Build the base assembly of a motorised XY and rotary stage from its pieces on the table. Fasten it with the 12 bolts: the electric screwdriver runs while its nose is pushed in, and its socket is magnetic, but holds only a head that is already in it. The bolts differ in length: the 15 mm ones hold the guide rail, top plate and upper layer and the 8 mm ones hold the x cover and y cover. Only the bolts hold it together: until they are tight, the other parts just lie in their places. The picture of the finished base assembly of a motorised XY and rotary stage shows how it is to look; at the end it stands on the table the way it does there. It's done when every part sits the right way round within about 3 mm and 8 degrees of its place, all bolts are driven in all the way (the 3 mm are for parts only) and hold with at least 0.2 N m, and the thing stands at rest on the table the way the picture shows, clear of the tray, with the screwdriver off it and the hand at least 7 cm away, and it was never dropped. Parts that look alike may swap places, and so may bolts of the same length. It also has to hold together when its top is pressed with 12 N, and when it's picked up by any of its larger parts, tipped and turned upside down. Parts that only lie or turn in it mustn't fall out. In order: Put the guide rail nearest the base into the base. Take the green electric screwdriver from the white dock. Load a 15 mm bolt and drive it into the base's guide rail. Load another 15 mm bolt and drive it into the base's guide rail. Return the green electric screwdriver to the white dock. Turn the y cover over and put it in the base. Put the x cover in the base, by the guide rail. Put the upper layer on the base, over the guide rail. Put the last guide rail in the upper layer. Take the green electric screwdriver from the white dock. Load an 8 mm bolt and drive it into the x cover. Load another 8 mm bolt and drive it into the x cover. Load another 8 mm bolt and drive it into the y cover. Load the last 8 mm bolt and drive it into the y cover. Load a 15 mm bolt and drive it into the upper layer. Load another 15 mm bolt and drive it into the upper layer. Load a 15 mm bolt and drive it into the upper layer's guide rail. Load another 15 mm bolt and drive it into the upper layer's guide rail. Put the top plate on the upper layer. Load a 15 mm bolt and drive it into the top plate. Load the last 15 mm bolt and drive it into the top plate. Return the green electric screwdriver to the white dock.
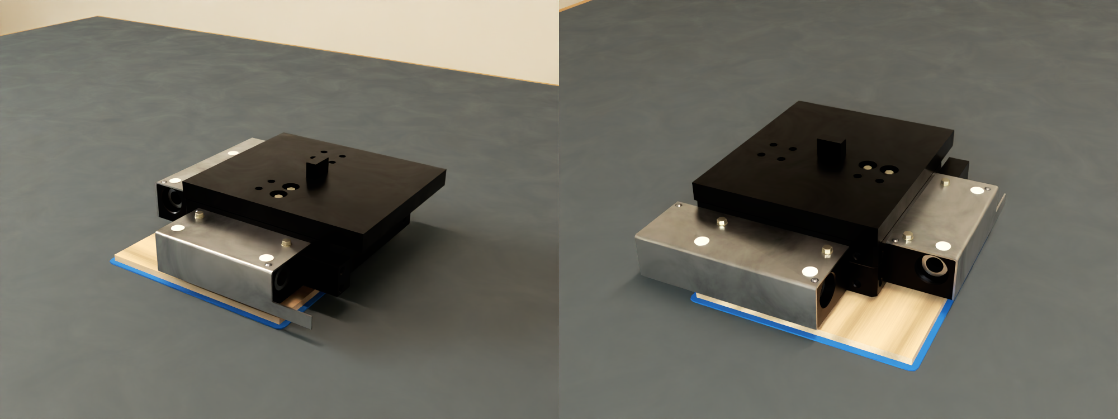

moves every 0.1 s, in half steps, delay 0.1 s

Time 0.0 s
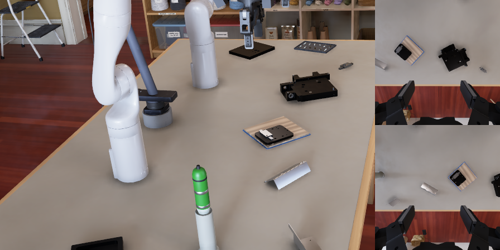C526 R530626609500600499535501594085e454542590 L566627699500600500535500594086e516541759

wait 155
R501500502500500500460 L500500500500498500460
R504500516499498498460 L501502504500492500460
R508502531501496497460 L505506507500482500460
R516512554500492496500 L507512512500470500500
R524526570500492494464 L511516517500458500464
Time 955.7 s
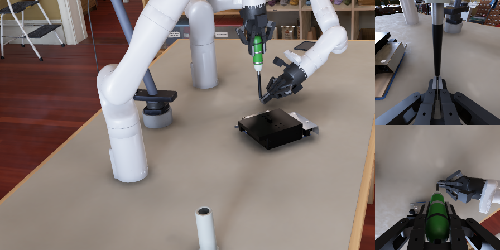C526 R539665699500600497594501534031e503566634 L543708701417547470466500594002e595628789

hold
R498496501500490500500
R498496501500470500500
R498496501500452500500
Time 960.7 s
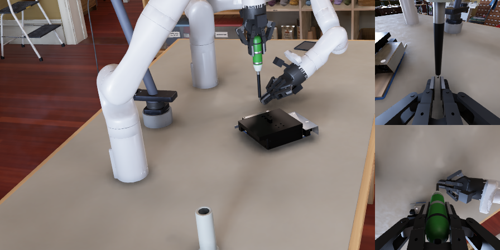C526 R539665700500600497594501533031e503566634 L543709701417547470466500594010e595629789

R500498500
hold
hold
hold
hold
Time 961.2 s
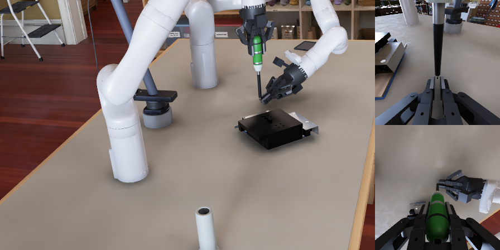C526 R539665700500600497594501533031e503566634 L542708701417547470466500594010e595629789

R500496500
R500490500
R498478501
R497460499
R499454498
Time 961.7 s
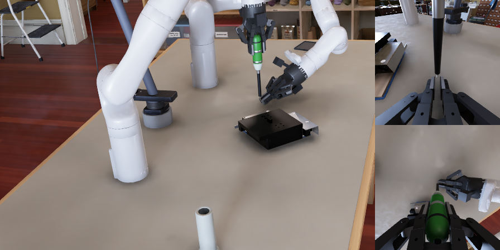C526 R539663700500600497594501533031e502565634 L543708701417547470466500594010e595628789

R502464499
R502482499
R502494499
hold
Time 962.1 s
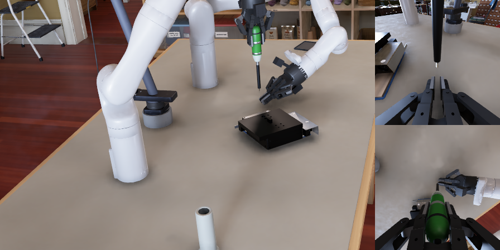C526 R539656699500600497594501533031e500564634 L543708701417547470466500594010e595629789

hold
hold
hold
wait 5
R500496500 L503498501
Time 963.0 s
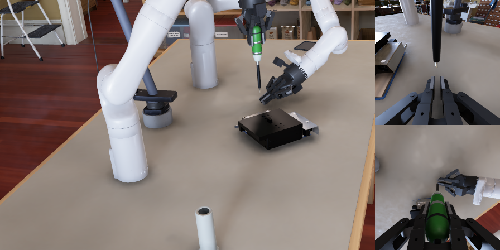C526 R539656699500600497594501533031e500564634 L543708701417547470466500594010e595629789

R499492498 L505496502
R499484487 L513492506
R500476472 L521486509504498500500
R498470445 L532476518511492502500
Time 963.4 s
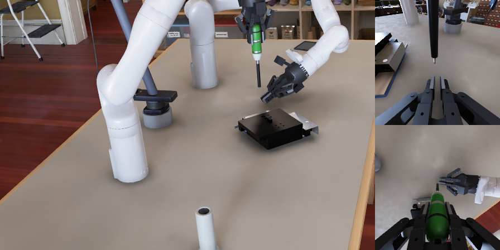C526 R539653697501600497594500534031e499562632 L545707702417547470466499594010e595627790

R497468420 L539470524520488501503
R497474403 L541468536531482503503
R498482394 L537470541540476504497
R497488390 L539478552544470504500
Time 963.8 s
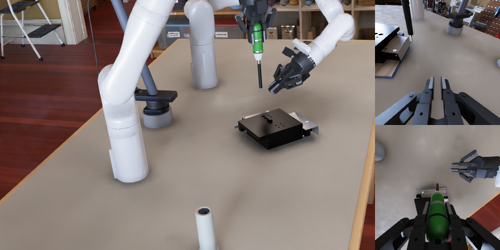C526 R538648678501600497594500534031e492555618 L553701708420552470454479587013e591615792

R497488390500500500500 L539484558544468504500
R494498400 L538492565545468506500
R495506414 L538494565545468506500
R495518438 L538498565544466504500
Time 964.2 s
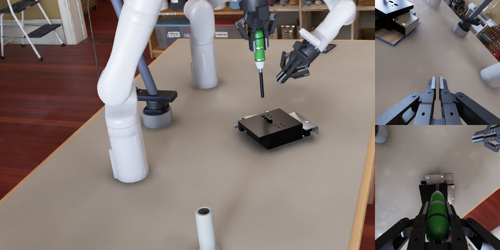C526 R537648657501600498594500534031e482549605 L561698721425558470438453563006e585602795

R498522460 L539498564543464505500
R497524482 L539500562543464505500
R502518493 L539500562543464505500
R500512500 L538498565542462503500
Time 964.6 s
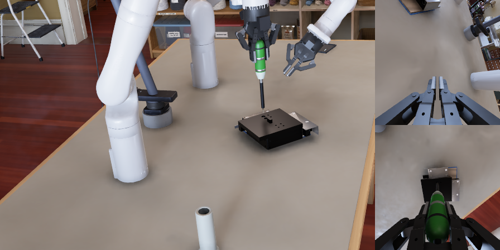C526 R537652652501600498594500534031e481549603 L568698733430564470429437532006e581595796

R500506500 L536496566540462504500
L534496566538460505500
L534496566538460505500
L536498567537458503500
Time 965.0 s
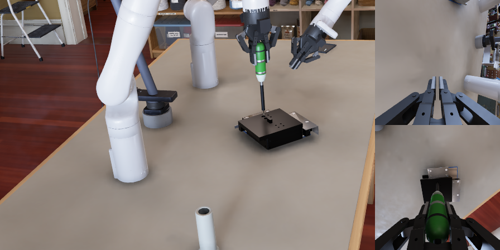C526 R537654652501600497594500534031e481549603 L575698747436571470428431492006e577587796

L539496564536458504500
L538498567536458505500e487486505
L539498564536458504500
L538498565534456504500
